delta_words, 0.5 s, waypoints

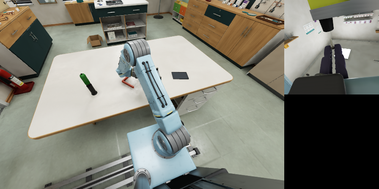R 44 498 539, 99 9 -11, 11 2 99, 6. Base. Camera 1407, 0 81 58, 100 0 0

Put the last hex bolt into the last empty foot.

R left 1 down 11 near 1 ccw 1 close 6 B500500500
